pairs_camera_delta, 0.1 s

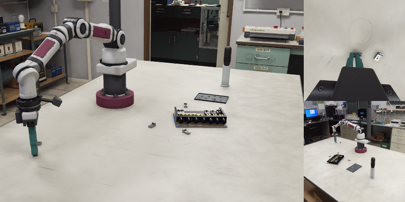R -367 153 1094, -1 94 33, -24 -33 91, 7. Camera 532, 1 -94 -33

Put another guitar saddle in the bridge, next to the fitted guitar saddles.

position x=+0 y=-1 z=+0 grip=-6
